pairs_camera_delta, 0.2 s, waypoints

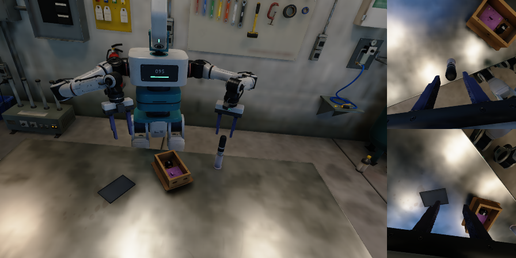R -335 25 1032, 3 91 41, 81 -26 52, 60. L 157 20 1104, -9 82 56, -96 -23 18, 60. Base. Camera 855, 9 -83 -56

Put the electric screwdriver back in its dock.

done
